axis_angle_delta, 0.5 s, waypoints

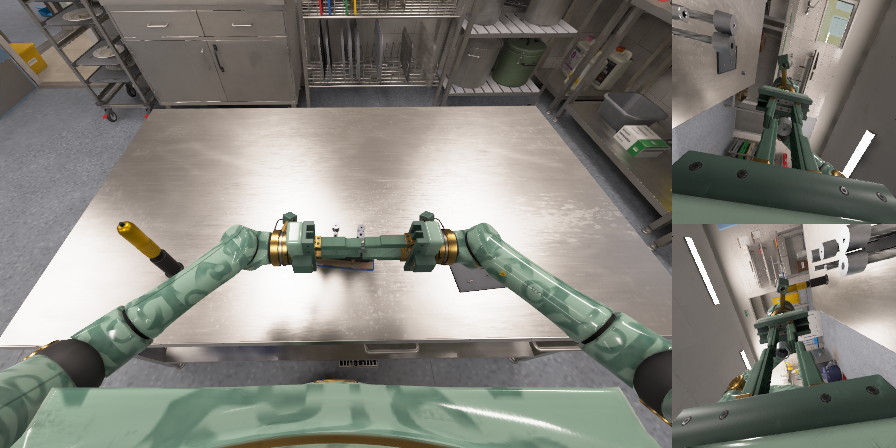R 367 -64 994, -2 100 0, 0 0 -100, 31. L 367 -35 996, 1 -100 -1, 0 -1 100, 18. Base. Head 0 55. Camera 116 0 1432, 57 0 -82, 0 -100 0

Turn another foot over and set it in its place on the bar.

right position: 0.0 -0.9 0.0; rotation: 0.84 -0.52 0.17 0.1; gripper: 3.2
left position: 0.0 0.5 -0.1; rotation: 1.00 0.02 0.01 1.5; gripper: 0.0
base: 0.0 -0.1 0.1
